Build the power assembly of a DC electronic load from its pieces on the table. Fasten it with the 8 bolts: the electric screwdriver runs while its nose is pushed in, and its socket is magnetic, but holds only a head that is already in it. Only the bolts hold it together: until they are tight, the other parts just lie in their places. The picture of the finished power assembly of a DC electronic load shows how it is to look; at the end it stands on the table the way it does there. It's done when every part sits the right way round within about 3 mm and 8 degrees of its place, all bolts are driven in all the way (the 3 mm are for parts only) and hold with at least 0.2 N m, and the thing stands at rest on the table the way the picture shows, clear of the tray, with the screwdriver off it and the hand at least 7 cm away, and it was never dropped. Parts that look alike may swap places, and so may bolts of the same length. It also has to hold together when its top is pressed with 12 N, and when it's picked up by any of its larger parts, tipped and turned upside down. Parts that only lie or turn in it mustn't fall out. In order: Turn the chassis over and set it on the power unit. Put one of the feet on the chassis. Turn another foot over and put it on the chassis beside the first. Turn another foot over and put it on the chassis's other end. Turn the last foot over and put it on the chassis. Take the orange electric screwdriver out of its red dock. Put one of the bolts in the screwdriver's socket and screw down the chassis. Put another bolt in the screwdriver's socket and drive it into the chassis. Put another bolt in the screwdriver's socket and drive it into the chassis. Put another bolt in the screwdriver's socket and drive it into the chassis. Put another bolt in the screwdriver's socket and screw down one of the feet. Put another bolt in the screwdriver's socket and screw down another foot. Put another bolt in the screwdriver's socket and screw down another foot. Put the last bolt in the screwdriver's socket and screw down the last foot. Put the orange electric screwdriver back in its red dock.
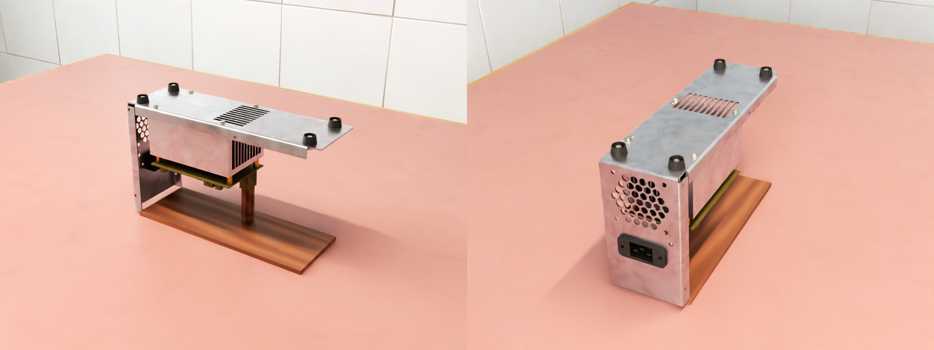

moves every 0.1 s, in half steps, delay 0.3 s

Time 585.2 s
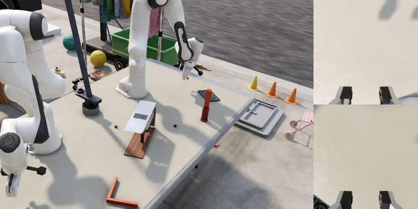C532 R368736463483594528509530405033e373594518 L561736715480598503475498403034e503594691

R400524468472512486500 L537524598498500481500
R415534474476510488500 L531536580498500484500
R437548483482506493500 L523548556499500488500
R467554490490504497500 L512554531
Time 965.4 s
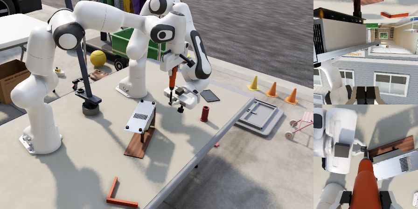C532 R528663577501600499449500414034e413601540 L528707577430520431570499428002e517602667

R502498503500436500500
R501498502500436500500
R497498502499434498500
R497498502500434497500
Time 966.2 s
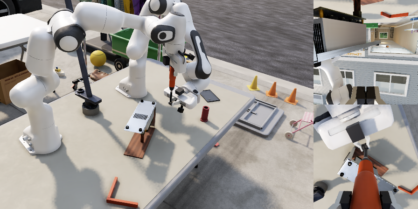C532 R528663578503600499543498410034e413602537 L528707578430519431570499428001e517602667

R501498502500436500500
R500498500500454500500
R500500500502480499500
R500498500
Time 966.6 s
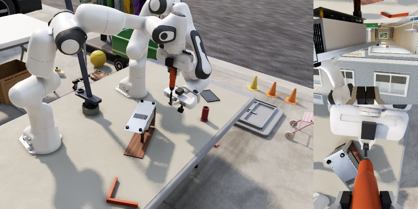C532 R528663578502600500580498440034e415603535 L528707578430519431570499428001e517602667

R501498502500500500500
hold
hold
hold
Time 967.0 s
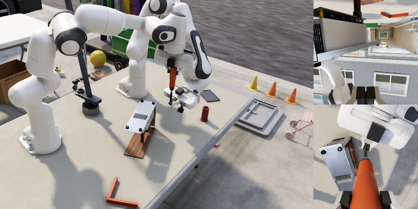C532 R528663578502600500591498458034e415603534 L528707578430519431570499428002e517602667

hold
R500498500502498499500
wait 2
R500500500500520500500
R499500498500546500500
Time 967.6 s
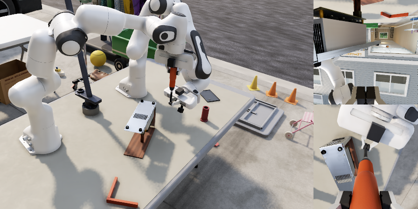C532 R528663578502600500591498458034e415603534 L528707578430519431570499428002e517602667

R499500498500562500500
R499500498500564500500
R502500499500566500500
R500498500500566500500
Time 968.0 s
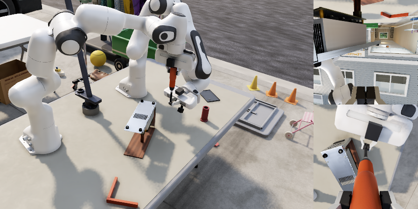C532 R528663578502600500583498444034e415603535 L528707578430519431570499428002e517602667

R501498502500566500500
R501498502500564500500
R501498502500564500500
R500498500500566500500
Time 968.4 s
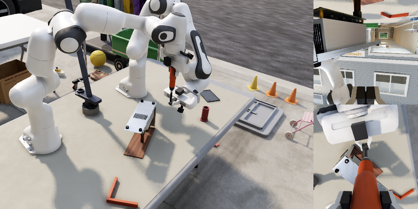C532 R528663578502600500547499412034e414602537 L528707577430519431570499428001e517602667

R499498498500566500500
R499498498500564500500
R500498497500564500500
R502498499500564500500
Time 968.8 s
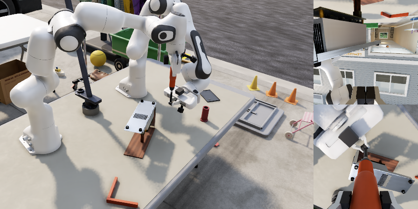C532 R529663577502600499501499400034e414602538 L528707578430519431570499428001e517602667

R500498500500566500500
R500498500499564498500
R500498500499546498500
hold
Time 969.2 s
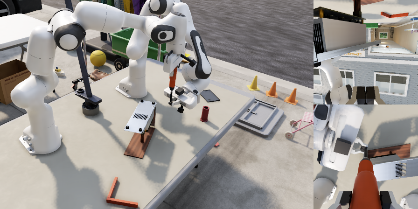C532 R529663577501600499454500411034e413602540 L528707577430519431570499428001e517602667

hold
hold
hold
hold
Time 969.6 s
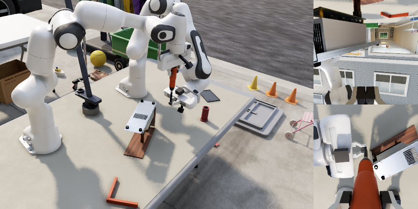C532 R528663577501600499428500431034e413602541 L528707577430519431570499428001e517602667

hold
hold
hold
hold
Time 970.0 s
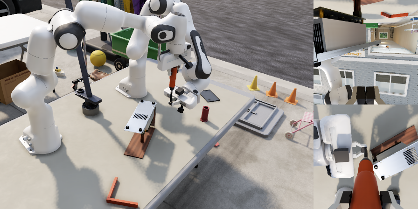C532 R528663577501600499428500430034e413602541 L528707577430519431570499428001e517602667

R500498500
hold
hold
hold
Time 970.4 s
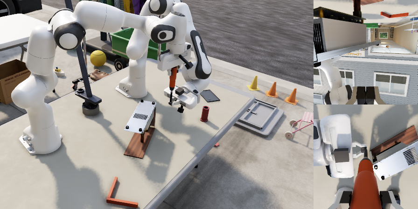C532 R528663577501600499428500430034e413602541 L528707577430519431570499428001e517602667

hold
L500502500500500500514
L500502500500500500508
hold
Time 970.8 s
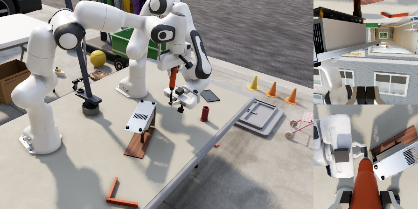C532 R528663577501600499428500430034e413602541 L528707577430519431570499428001e517602667

hold
R500498503500502500500 L506498508
L521496521
R500498500 L539496538501502494503
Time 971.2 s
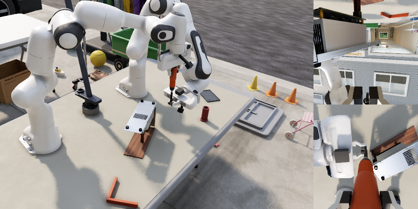C532 R529663577501600498428500430034e413602541 L528707577430519431570499428008e517602667

L547504552501502484500
R496494495501498502500 L548512559503504475500
R489482486501494502500 L550520565504506469500
R478478469500484500500 L551524567505508464500
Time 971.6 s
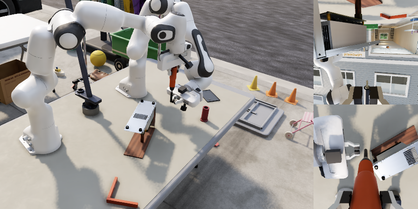C532 R529663577501600498428500431034e413602541 L533707583430522432569497428009e517602669

R466486453499474498500 L552530568506510462500
R457496440500466500500 L552530568506510462500
R453500432498464501500 L552530568508512464500
R452500431498464501500 L554528570508512464500
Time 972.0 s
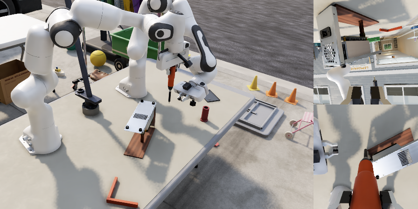C532 R525660573501600499434500425034e410600540 L544711597434539435564483425011e515600672

R453500432498464501500 L551528569509514466500
R453500432498464501500 L550526572510514464500
R453500432500464500500 L549524571510516464500
R452498428500464500500 L551524569510516464500
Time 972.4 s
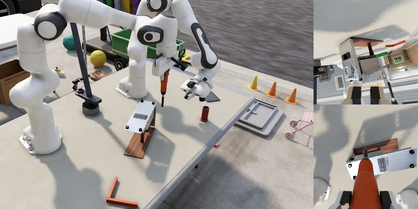C532 R516661559501600499456500410034e398595541 L554717611442558443551472419011e513599674

R451498429498464501500 L551528569510516467500
R454498430498464501500 L552530568511518469500
R455498434498464501500 L551528567513518467500
R455498434498466501500 L550526565513520467500
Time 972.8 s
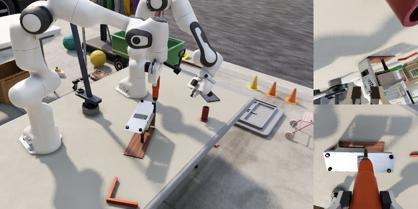C532 R506661545502600499482499402034e387592544 L565722626452574453534466412011e512598676

R454500437500466500500 L552526568514520469500
R461510446500472500500 L554528570514520469500
R477522467500484500500 L554524567515520471500
R489524486498494501500 L554526567515520471500
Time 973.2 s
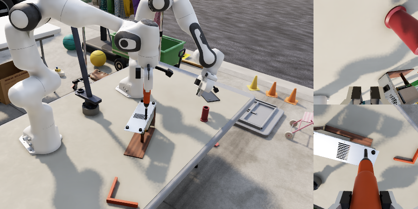C532 R496661531502600499509499400034e378591546 L575728640464587465514468406011e513598678

R496514495 L555526569518522471500
R500500500 L554528570519522473500
L555526569518522474500
L553530565519522475500
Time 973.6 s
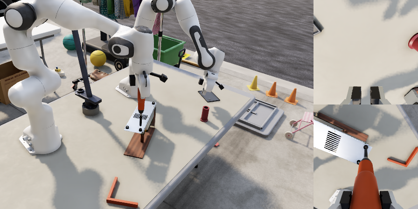C532 R492666525501600499520499402034e375591547 L586733655479596479494477403011e517600679

L545540559519520478500
L530548542512514483500
L517548525507508490500
L504538509
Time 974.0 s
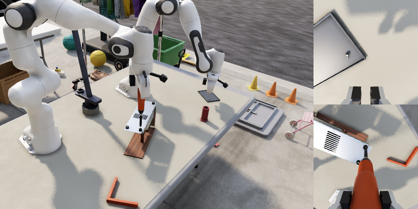C532 R492665525502600499520498402034e375591547 L597739669494600494476493403011e522603680

L500522500
hold
hold
hold
